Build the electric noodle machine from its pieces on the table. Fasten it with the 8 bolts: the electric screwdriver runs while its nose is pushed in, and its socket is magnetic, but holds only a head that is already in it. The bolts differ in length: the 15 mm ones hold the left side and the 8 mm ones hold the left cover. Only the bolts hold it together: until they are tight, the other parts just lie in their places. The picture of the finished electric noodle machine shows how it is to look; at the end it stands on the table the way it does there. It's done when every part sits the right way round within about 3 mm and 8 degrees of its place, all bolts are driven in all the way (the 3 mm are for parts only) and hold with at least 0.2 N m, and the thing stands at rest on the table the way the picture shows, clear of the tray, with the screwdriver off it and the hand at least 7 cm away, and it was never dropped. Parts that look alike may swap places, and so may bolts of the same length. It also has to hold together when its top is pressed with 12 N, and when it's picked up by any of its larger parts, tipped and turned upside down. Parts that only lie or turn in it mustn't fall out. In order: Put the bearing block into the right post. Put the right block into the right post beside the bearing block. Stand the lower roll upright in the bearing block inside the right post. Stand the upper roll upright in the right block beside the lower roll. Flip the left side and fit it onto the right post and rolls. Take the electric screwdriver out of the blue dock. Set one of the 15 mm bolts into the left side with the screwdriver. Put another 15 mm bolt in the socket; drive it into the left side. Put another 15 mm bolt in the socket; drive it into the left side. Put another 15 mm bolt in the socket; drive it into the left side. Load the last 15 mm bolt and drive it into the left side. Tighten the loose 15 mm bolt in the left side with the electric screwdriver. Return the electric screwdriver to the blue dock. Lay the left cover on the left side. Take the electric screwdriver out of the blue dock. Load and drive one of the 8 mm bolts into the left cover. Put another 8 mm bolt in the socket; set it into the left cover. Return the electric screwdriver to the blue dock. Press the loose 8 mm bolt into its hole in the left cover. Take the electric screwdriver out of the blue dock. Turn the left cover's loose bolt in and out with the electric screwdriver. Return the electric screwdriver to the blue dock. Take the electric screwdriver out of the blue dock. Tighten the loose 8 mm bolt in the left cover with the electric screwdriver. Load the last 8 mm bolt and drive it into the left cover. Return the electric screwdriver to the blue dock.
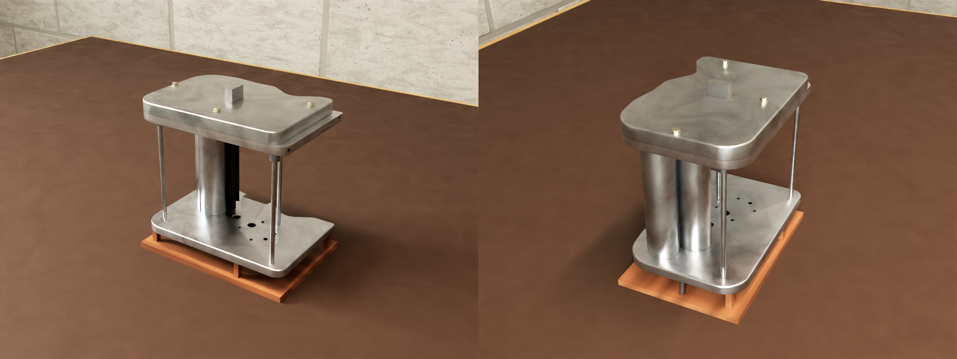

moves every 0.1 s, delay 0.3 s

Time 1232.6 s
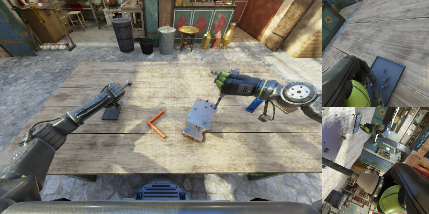C550 R563579350483528594401499483000t515543622i521550625m504546622r488547622l472589609e634558246 L430640365501600501584500446004t517467606i518439608m506457574r490460566l479461560e404594290 E500550

hold
hold
hold
hold
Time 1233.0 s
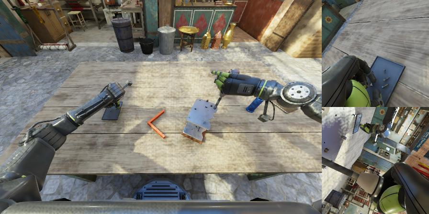C550 R563579350483528594401499483000t515543622i521549625m504546622r488547622l472589609e634558246 L430640365501600501584500446004t517467606i518439608m506457574r490460566l479461560e404594290 E500550

hold
hold
hold
hold
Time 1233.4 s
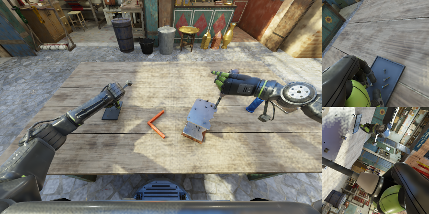C550 R563579350483528594401499483000t515543622i522549625m504546622r488547622l472589609e634558246 L430640365501600501584500446004t517467606i518439608m506457574r490460566l479461560e404594290 E500550

hold
hold
hold
hold
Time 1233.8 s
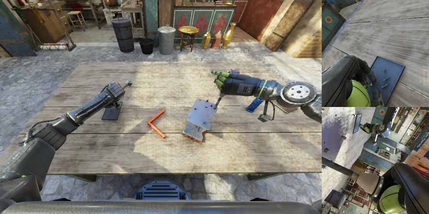C550 R563579350483528594401499483000t515543622i522549625m504546622r488547622l472589609e634558246 L430640365501600501584500446004t517467606i518439608m506457574r490460566l479461560e404594290 E500550

Rt506526488
hold
hold
hold
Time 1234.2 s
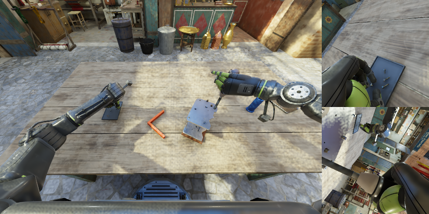C550 R563579350483528594401499483000t515543622i522549625m504546622r488547622l472589609e634558246 L430640365501600501584500446004t517467606i518439608m506457574r490460566l479461560e404594290 E500550

hold
hold
hold
hold
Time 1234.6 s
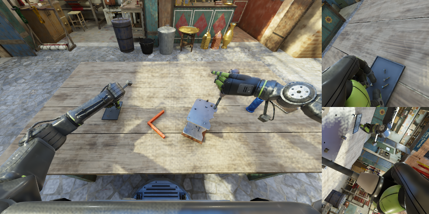C550 R563579350483528594401499483000t515543622i522549625m504545622r488547622l472589609e634558246 L430640365501600501584500446004t517467606i518439608m506457574r490460566l479461560e404594290 E500550

Rt506525488i497478488
hold
Ri497478488
R499500499501500500500
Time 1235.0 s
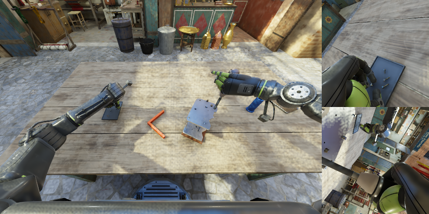C550 R563579350483528594401499483000t515543622i522549625m504545622r488547622l472589609e634558246 L430640365501600501584500446004t517467606i518439608m506457574r490460566l479461560e404594290 E500550

hold
hold
hold
hold
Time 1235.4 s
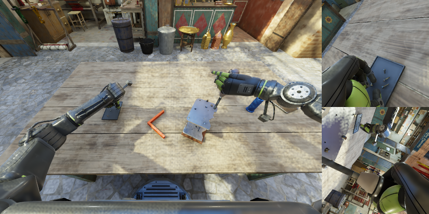C550 R563578350483528595401500483000t514543622i521548625m504546622r488547622l472589609e634558246 L430640365501600501584500446004t517467606i518439608m506457574r490460566l479461560e404594290 E500550

hold
hold
hold
hold
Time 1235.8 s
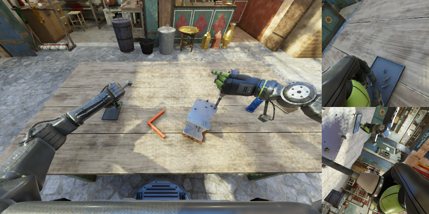C550 R563578350483528595401500483000t514543622i521548625m504546622r488547622l472589609e634558246 L430640365501600501584500446004t517467606i518439608m506457574r490460566l479461560e404594290 E500550

hold
Rt507525488i497478488
hold
hold
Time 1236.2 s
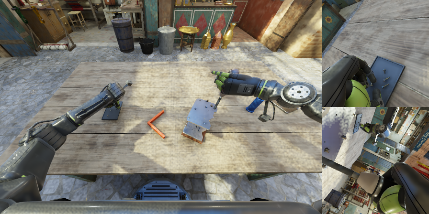C550 R563578350483528595401500483000t514543622i521548625m504546622r488547622l472589609e634558246 L430640365501600501584500446004t517467606i518439608m506457574r490460566l479461560e404594290 E500550

hold
hold
hold
hold
